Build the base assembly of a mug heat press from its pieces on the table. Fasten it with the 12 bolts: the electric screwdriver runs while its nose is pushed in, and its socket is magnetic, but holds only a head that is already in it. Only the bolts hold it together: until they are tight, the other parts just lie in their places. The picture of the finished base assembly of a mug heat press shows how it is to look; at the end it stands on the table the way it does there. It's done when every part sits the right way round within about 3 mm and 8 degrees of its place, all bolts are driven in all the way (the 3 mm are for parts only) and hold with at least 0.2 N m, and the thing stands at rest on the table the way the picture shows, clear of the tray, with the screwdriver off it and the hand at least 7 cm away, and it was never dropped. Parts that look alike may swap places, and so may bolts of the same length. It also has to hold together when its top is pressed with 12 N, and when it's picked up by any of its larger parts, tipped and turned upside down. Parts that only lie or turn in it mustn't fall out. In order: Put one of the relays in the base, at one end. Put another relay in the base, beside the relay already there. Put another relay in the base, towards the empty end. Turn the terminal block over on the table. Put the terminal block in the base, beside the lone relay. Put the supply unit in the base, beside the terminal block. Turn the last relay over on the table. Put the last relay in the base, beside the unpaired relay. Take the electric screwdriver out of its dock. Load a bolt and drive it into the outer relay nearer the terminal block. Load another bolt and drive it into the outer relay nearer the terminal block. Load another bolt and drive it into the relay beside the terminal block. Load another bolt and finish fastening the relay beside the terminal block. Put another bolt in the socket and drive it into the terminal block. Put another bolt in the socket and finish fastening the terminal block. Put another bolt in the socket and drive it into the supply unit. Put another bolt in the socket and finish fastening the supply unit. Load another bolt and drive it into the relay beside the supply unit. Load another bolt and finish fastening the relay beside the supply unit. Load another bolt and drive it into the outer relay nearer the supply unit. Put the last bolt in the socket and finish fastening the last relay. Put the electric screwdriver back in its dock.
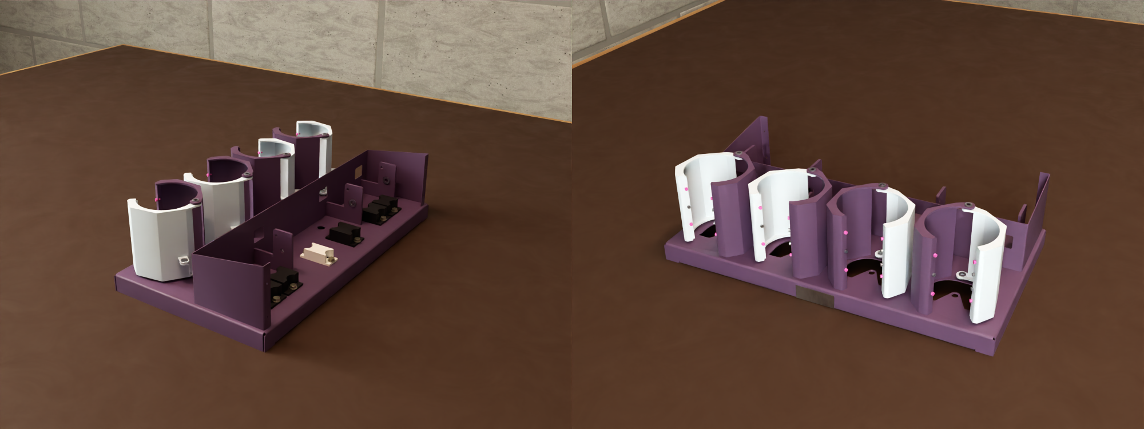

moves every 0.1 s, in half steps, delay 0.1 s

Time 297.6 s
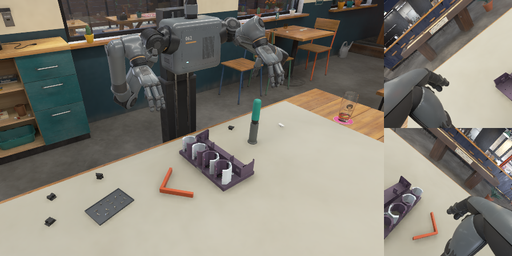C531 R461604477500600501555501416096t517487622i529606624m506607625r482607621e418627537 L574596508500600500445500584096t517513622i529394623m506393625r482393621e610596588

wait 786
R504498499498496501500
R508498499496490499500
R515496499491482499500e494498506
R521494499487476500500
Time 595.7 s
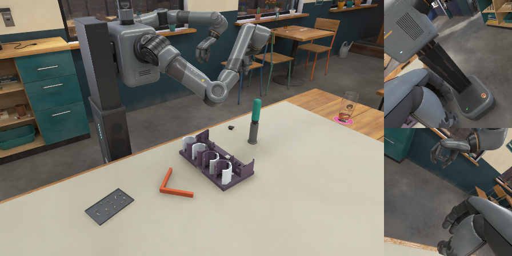C531 R565608572501600500476500597023t517527623i525566625m506566625r487540567e522606495 L516610627501600501585499553022t517472624i525434625m506434624r487459567e456556662

R505502479500506500500 L512502487500504500500e514494487 B501500481
R499496462500508500500 L512496473500506500500 B500500472
R499498456500506500500 L514496468500508500500 B500500464
R503500459500506500500 L517500469500508500500 B500500457
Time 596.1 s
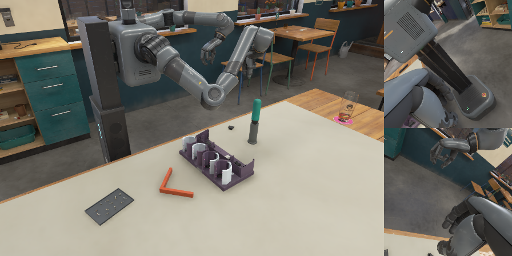C531 R567608558500600500486500599023t517527623i525566625m506566625r487540567e518607488 L523610618501600500590499544022t517472624i525434625m506434624r487459567e464555657

R503502467500506500500 L517500475500506500500 B500500452
R500502470500506500500 L512500481502506499500 B500500447
R495498472500506500500 L508498480502506499500 B500500441
R492498471500506500500 L507498477500506500500 B500500434
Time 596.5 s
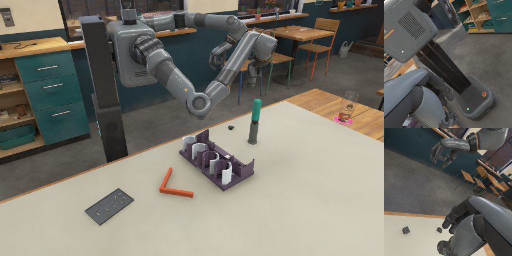C531 R566609528500600500506500600023t517527623i525566625m506566625r487540567e504607470 L535610596501600500597499525022t517472624i525434625m506434624r487459567e482556644

R494500470500506500500 L506500475 B500500429
R493500475500504500500 L505500477500504500500 B500500425
R493500479500504500500 L502500482500506500500 B500500422
R492498484 L502500487 B500500420
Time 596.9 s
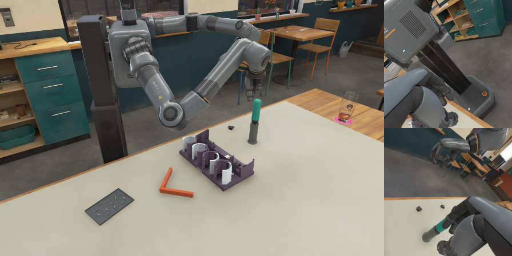C531 R555609491500600500531500595023t517527623i525566625m506566625r487540567e482608452 L542610564500600500600500500022t517472624i525434625m506434624r487459567e501557623

R492498488500502500500 L498500488499502498500 B500500418
R492500490500502500500e495506504 L499498490499502498500 B500500416
R493500492 L500498494 B500500415
R497498497500502500500 L499500496 B500500416
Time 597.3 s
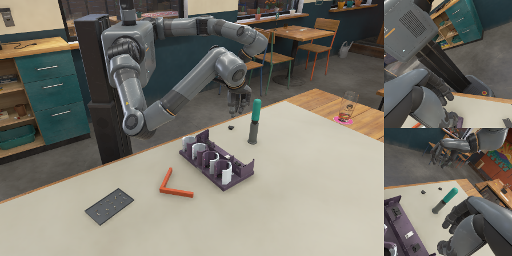C531 R534608457500600500555500584023t517527623i525566625m506566625r487540567e453609439 L541610531501600500596499474022t517472624i525434625m506434624r487459567e516557598

B500500418
R501498504 L499500504 B500500420
R505500507498498501500 L501500508 B500500422
R507500508 L503500509500498500500 B500500426
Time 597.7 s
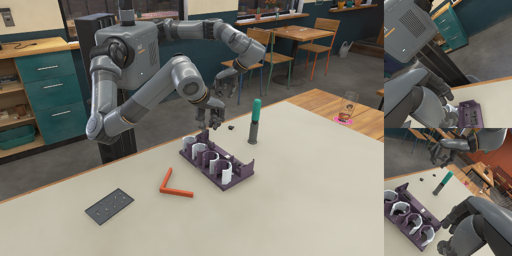C531 R508608431500600500574500567023t517527623i525566625m506566625r487540567e424609434 L532610501501600500587499451022t517472624i525434625m506434624r487459567e524557572

R512500509500498500500 L506500511e503492509 B500500430
R517498511500496500500 L507498514500496500500 B500500435
R519500512500496500500 L508498518500496500500 B500500441
R522500514500496500500 L511500519500496500500 B500500447
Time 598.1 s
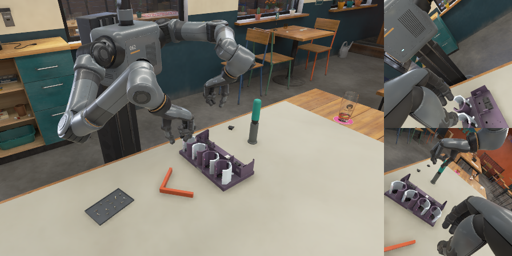C531 R484608417500600500585500553023t517527623i525566625m506566625r487540567e401608435 L521610481501600500576499436022t517472624i525434625m506434624r487459567e527556551

R524498513500494500500 L514500521500494500500 B500500453
R527498512500494500500 L515500520500494500500 B500500460
R530500513500494500500 L517500519500494500500 B500500467
R532500514500494500500 L516500522500494500500 B500500475
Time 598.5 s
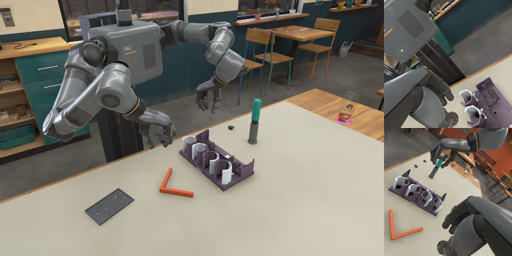C531 R471608411500600500590500544023t517527623i525566625m506566625r487540567e388607437 L514610472501600500570499428022t517472624i525434625m506434624r487459567e529556539

R532498514500494500500 L519500525500494500500 B500500483
R535498515500494500500 L522500526500492500500 B500500491
R535500515500492500500 L521500524501492502500e516494526
R530500513500492500500 L518500521501494502500
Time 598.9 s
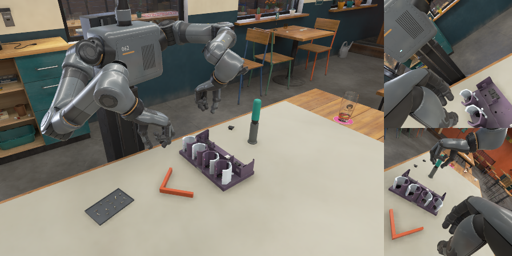C531 R472608411500600500590500545023t517527623i525566625m506566625r487540567e387606437 L514610472501600500571499429022t517472624i525434625m506434624r487459567e532556538

R522500509 L512498515500496500500
R512500504499498498500 L505500509
hold
R498500501
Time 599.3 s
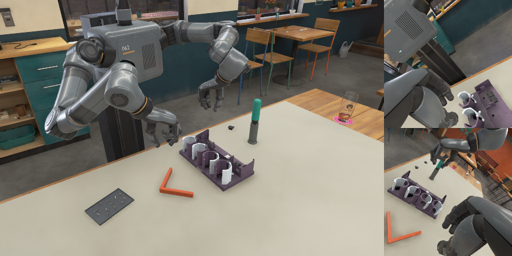C531 R476608413500600500588500548023t517527623i525566625m506566625r487540567e390605437 L517610475501600500572499431022t517472624i525434625m506434624r487459567e534555542

hold
hold
hold
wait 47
L503500503500498500500t500505500i500496500m500496500
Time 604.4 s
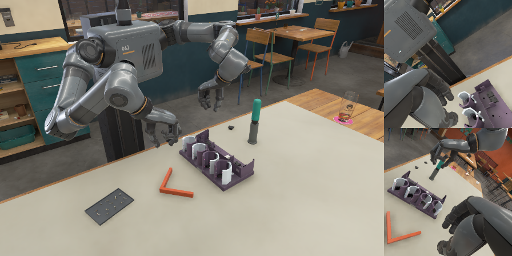C531 R476608413500600500588500548023t517527623i525566625m506566625r487540567e390606437 L516610475501600500572499431022t517472624i525434625m506434624r487459567e534555542

L509500514500496500500t500507500i501494500m500494500
L518502528500490500500
L533508546500484500500
L544514561500478500500
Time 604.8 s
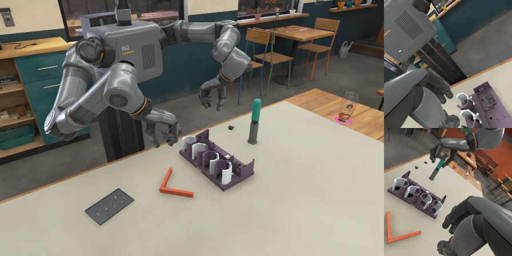C531 R476609413500600500588500548023t517527623i525566625m506566625r487540567e390606437 L519611479501600500576499435034t517478624i526428625m506428624r487459567e536555546

L554520575500472500500e528498588
L557524584501472502500
L558530588501472502500
L559534585500472500500e509502592
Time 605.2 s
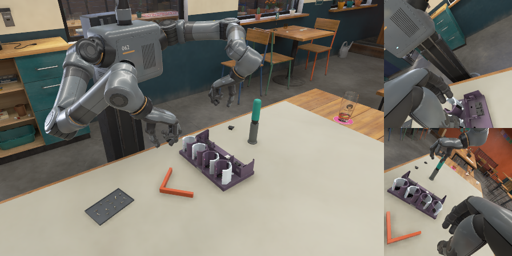C531 R476608413500600500588500548023t517527623i525566625m506566625r487540567e390605437 L531616496500600500587500451035t517479624i526428625m506428624r487459567e542556564

L559534583500474500500
L556536582500476500500
L558538581500478500500e495500570
L558540581500480500500
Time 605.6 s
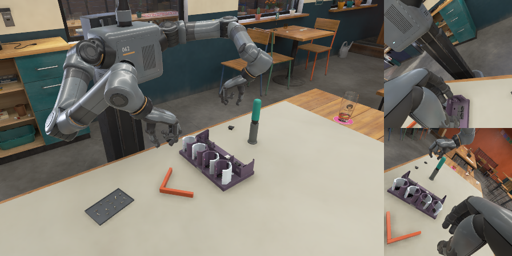C531 R476608413500600500588500548023t517527623i525566625m506566625r487540567e391606436 L544624514501600499595499469035t517479624i526428625m506428624r487459567e543557583

L558540581500482500500
L556542582502482499500
L556542582502482499500e489502542
L555544580500484500500
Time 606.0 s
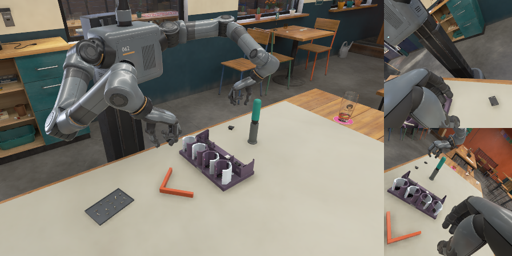C531 R476608413500600500588500548023t517527623i525566625m506566625r487540567e390606436 L557633532501600500599499483035t517479624i526428625m506428624r487459567e541557596

L555544578500486500500
L555546578500488500500
L554548576500490500500e498512511
L554552575502490499500
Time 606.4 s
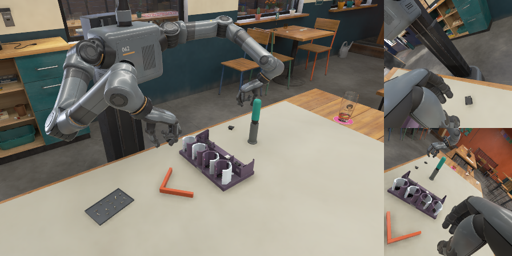C531 R476608413500600500588500548023t517527623i525566625m506566625r487540567e390606436 L569643549500600500600500494035t517479624i526428625m506428624r487459567e539559602

L552556575502492499500
L549562574499494498500
L547566568499494498500
L543568561
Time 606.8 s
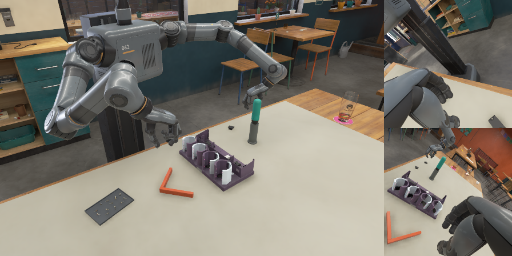C531 R476609413500600500588500548023t517527623i525566625m506566625r487540567e390605437 L580655566500600500600500499035t517479624i526428625m506428624r487459567e539565602

L536564549
L524554534501498497500
L515540518
L508526510
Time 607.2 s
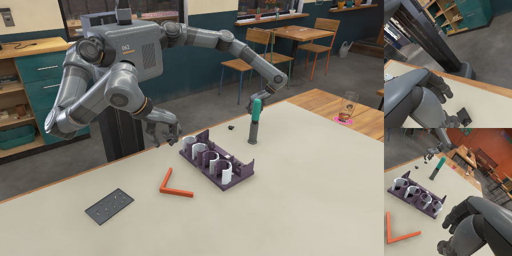C531 R476608413500600500588500548023t517527623i525566625m506566625r487540567e390605437 L587669575500600500600500502035t517479624i526428625m506428624r487459567e540576596

hold
hold
hold
hold
hold
